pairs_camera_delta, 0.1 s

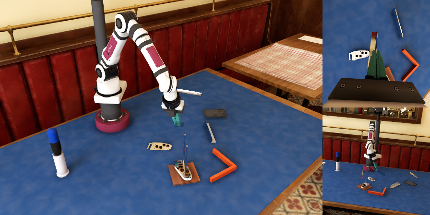R 69 66 1170, 19 61 77, 94 11 -32, 0. Camera 804, 0 -85 -52

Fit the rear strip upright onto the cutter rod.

position x=+12 y=+3 z=-25 rotation rx=-9.0 ry=-3.8 rz=+0.5 grip=+1
